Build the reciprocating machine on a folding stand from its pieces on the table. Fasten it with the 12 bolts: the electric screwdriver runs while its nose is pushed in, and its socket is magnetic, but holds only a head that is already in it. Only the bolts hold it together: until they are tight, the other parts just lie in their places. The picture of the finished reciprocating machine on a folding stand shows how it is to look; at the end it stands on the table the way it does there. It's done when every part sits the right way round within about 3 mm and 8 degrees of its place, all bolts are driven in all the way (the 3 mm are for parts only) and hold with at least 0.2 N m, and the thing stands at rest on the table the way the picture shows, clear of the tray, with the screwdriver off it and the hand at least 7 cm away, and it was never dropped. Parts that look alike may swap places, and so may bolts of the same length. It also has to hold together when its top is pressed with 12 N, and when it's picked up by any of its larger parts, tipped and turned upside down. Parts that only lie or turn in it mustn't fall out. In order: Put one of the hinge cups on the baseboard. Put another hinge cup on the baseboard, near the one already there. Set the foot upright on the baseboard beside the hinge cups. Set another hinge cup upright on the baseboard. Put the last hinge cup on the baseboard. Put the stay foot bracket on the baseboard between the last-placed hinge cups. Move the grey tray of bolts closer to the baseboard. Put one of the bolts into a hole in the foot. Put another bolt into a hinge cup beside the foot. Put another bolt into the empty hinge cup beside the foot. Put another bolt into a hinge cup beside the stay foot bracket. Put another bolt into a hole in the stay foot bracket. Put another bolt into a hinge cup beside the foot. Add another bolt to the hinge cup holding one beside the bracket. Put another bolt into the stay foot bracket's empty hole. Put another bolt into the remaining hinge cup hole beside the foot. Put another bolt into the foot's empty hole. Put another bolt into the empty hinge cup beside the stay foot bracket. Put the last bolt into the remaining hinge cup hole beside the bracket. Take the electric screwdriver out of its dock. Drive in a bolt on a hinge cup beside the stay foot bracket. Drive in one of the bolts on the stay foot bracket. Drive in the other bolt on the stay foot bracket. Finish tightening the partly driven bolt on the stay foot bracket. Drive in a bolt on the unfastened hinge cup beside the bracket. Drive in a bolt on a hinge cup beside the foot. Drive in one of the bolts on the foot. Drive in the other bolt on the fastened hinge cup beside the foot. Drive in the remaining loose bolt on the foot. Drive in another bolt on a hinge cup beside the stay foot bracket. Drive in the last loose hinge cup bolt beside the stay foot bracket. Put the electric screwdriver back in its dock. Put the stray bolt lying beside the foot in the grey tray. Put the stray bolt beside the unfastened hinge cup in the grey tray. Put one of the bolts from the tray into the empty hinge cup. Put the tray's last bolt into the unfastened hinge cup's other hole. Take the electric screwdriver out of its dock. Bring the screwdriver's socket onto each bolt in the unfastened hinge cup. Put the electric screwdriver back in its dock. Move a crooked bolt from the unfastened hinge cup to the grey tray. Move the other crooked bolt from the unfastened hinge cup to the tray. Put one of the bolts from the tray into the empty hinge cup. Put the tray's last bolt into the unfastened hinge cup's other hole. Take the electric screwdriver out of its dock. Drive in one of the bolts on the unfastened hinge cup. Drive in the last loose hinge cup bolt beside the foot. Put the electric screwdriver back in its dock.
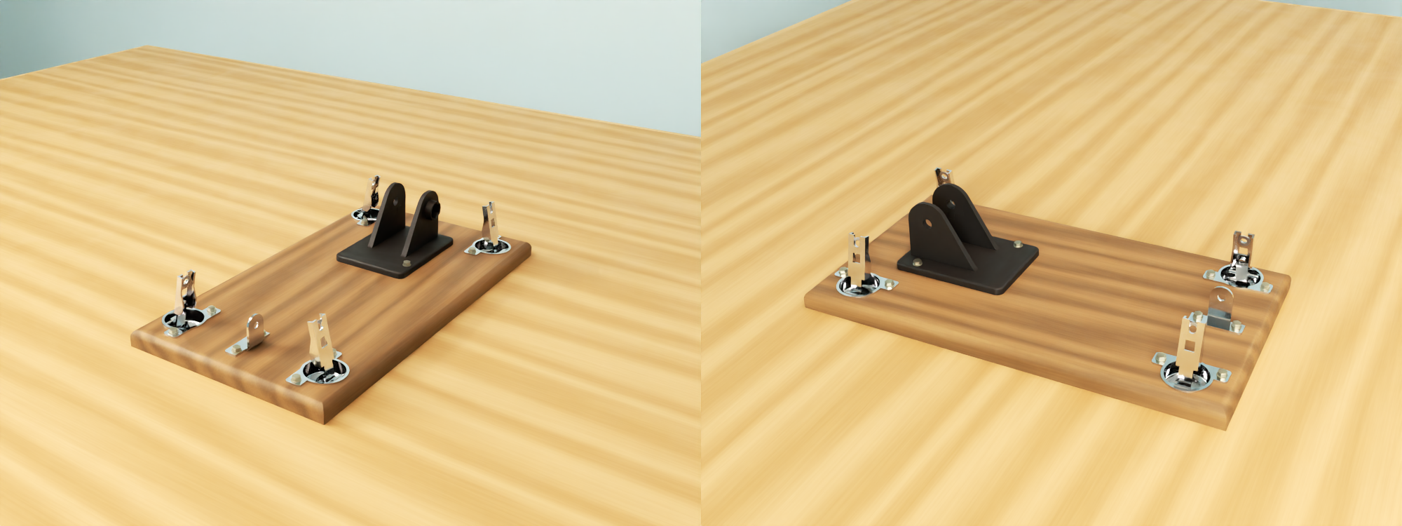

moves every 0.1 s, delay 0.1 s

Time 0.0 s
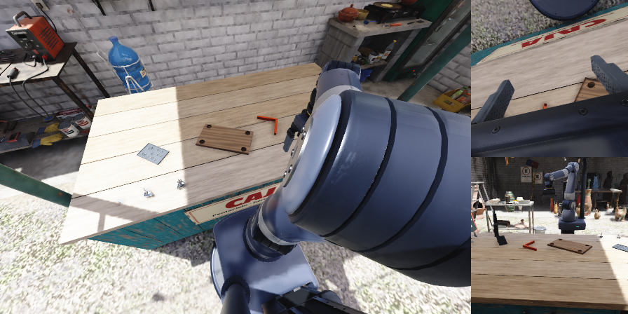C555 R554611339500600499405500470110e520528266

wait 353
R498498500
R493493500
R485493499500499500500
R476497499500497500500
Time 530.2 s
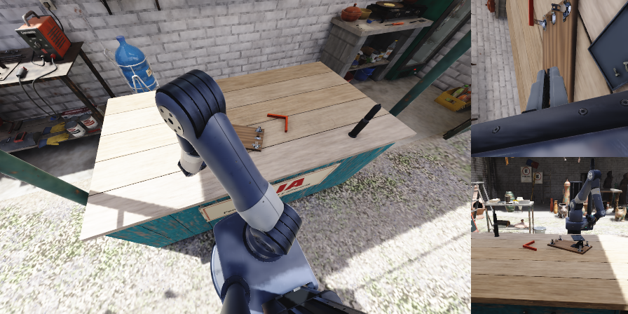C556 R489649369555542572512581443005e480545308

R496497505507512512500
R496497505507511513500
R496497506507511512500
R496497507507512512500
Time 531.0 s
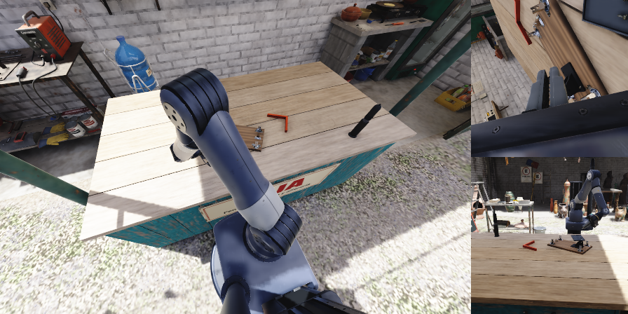C556 R484647374562549561464587467005e481545310

R496498506506512512500
R497498506506512512500
R496498506507512511500
R495499506507513511500
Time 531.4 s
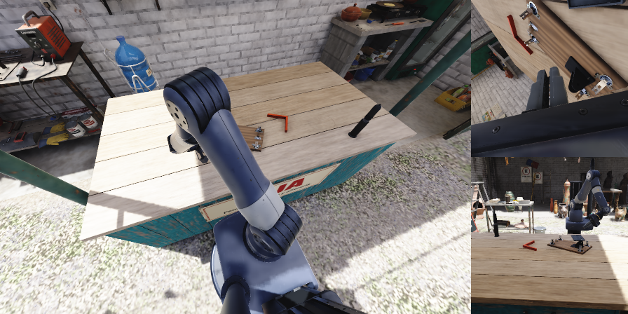C556 R482646377564555554444581484005e482545312

R496499506506513511500
R496499507506513512500
R496500506506513511500
R496500506506513511500
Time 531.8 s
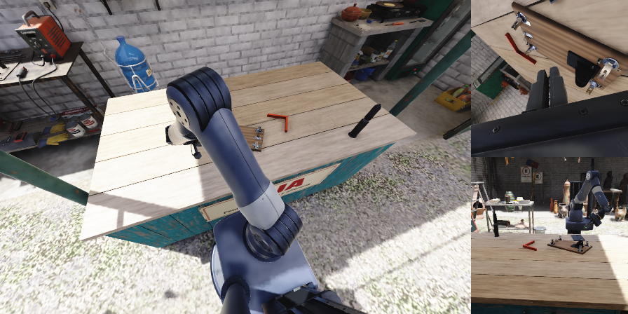C556 R480646380564561547430571504005e483546314

R496499506506513511500
R496499507506513511500
R496500507506513511500
R495500506506514511500
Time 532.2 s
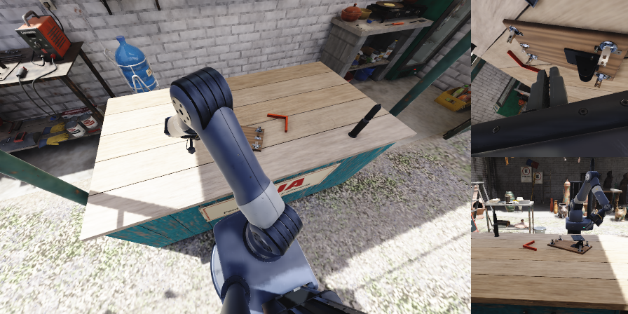C556 R478646383563567540422558526005e483547316

R495500506506514510500
R496500506505514510500
R496500507505514510500
R496500507505514510500
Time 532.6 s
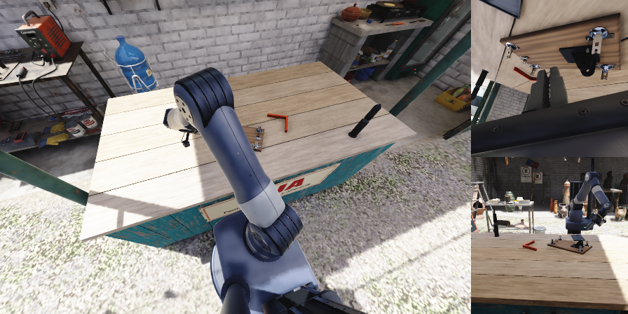C556 R475646386560573533422542547005e484548318

R496500507505514510500
R496500507505514510500
R495501507505515510500
R495502507504515510500
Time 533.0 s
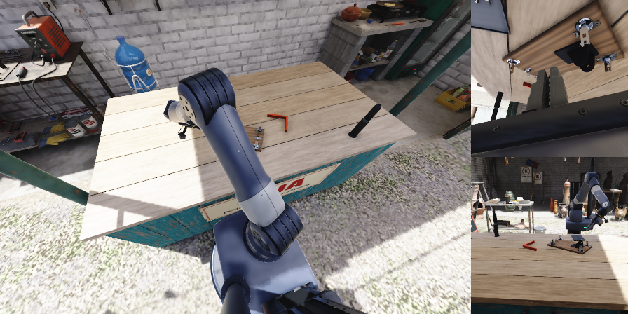C556 R473647390555579526430527566005e485550321

R496502507504515509500
R496502507504515509500
R495502507504515509500
R496502508503515509500
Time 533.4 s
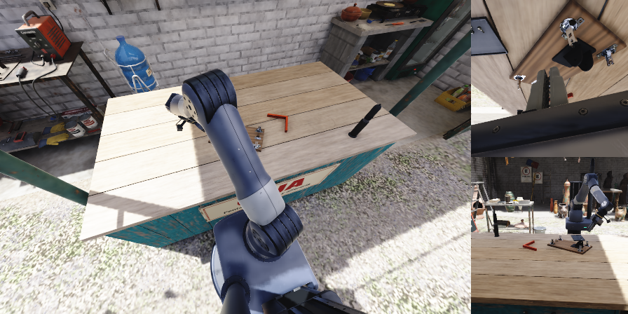C556 R470648393548586518446512584005e486552325

R495503508503516509500
R495504508503516509500
R496506508503516508500
R496506508502516508500
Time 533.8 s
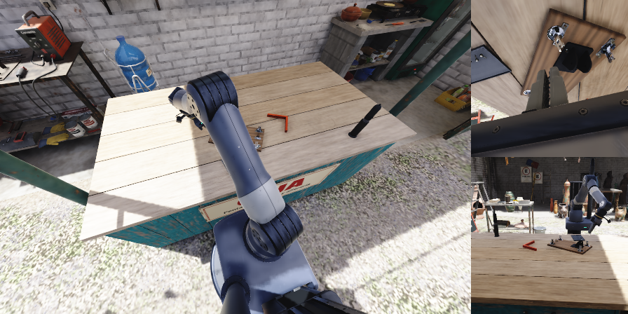C556 R468650397541590512465503593005e486555328

R495507508502516508500
R495509509502516508500
R494512509501515508500
R495515509500514507500
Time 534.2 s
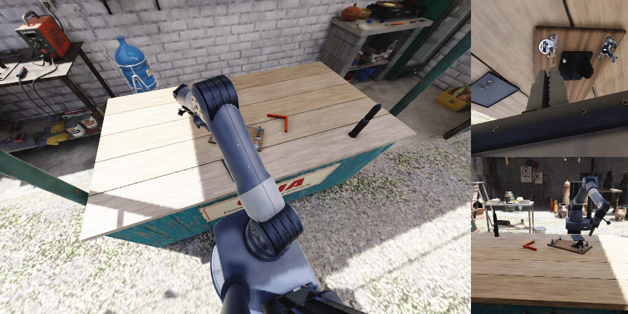C556 R465654401533594506488498599005e487559333

R496520508499511504500
R497523506499506502500
R498521504499503501500
R500515502499501500500
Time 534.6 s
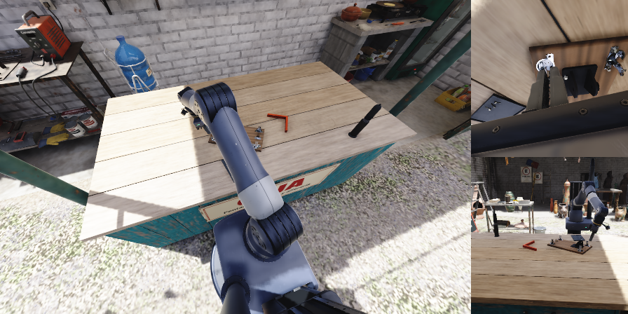C555 R465662402528596500502499600005e488566336

R501508500
hold
hold
hold
hold
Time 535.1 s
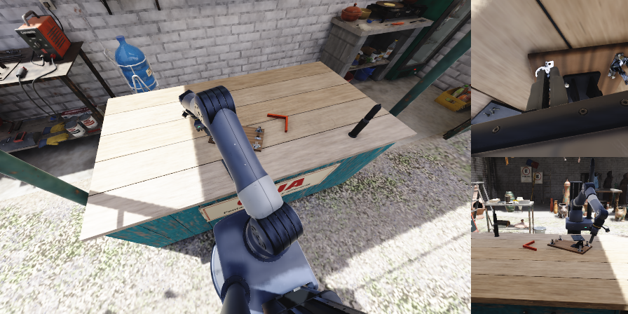C556 R463666405528596499503500600005e485570340

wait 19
R501501499
R501504499
R500505499
R500504500
R501504500
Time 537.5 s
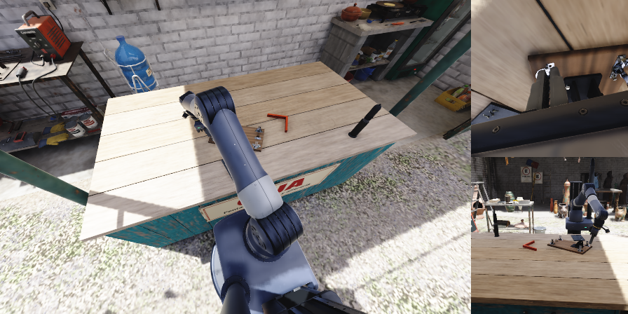C556 R463668404528596499503500600005e485571340

R501504499
R501503499
R501502499
R501502500
